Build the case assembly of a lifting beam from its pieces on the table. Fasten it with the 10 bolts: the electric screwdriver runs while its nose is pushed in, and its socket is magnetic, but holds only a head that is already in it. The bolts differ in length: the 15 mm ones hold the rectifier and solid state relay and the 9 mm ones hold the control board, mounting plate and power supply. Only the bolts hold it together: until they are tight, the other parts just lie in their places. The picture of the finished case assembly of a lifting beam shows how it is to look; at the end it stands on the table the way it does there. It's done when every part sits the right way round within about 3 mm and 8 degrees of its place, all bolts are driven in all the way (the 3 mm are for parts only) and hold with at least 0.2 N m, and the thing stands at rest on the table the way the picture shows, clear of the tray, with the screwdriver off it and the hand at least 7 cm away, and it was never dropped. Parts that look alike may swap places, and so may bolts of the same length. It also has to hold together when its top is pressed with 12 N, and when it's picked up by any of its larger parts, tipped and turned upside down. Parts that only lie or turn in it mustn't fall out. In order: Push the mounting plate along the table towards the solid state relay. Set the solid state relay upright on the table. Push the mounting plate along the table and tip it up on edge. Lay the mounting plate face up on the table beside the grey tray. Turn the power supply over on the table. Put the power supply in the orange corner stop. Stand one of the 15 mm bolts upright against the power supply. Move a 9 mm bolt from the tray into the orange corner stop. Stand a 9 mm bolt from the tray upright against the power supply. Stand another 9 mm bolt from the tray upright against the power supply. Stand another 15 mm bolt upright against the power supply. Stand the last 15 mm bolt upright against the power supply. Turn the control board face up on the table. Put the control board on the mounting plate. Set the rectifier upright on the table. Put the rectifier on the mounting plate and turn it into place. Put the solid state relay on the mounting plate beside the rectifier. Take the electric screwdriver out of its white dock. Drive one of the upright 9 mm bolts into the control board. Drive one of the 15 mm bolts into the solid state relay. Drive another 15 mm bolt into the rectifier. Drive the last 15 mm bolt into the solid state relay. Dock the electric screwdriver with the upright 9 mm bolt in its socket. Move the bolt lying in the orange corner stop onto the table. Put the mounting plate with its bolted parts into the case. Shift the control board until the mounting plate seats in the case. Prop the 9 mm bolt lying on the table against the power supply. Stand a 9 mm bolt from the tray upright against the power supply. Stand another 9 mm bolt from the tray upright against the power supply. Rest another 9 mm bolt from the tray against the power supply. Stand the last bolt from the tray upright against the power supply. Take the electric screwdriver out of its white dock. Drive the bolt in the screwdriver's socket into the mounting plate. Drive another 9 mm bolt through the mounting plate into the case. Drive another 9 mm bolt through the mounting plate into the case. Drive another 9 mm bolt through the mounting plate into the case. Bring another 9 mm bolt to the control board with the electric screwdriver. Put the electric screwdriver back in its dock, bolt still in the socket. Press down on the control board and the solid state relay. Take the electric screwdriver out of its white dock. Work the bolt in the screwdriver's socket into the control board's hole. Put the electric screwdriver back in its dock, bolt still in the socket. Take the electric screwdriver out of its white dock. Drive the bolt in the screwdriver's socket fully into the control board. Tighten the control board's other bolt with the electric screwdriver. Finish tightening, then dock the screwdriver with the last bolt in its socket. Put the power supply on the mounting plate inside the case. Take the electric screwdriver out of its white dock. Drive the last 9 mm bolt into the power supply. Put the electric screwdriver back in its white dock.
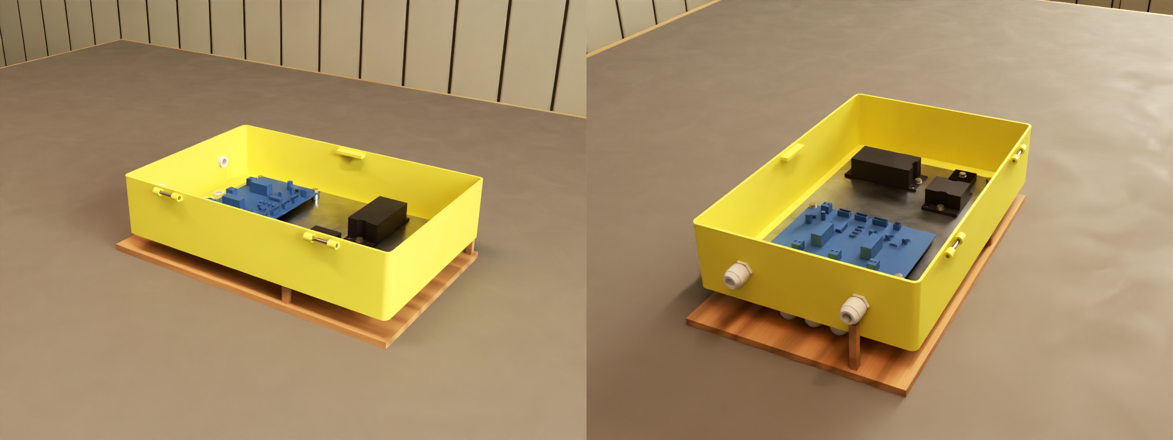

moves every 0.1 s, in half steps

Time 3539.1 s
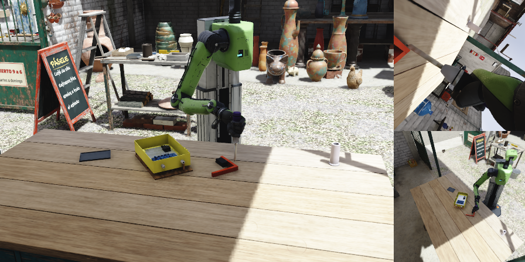C521 R537657649486509401598512487000t536563603i520535571m505534570r491530566e476653757

Rm500509489
hold
Rr499511488
hold
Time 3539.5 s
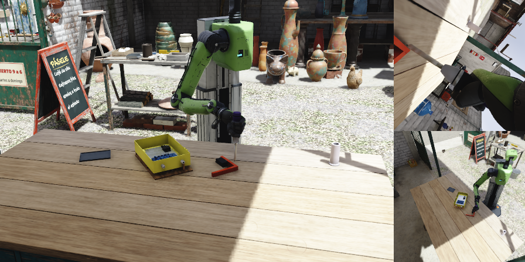C521 R537657649486509401598512487000t536563603i520535571m505534570r491530566e476653757

Rm501509488
hold
hold
hold
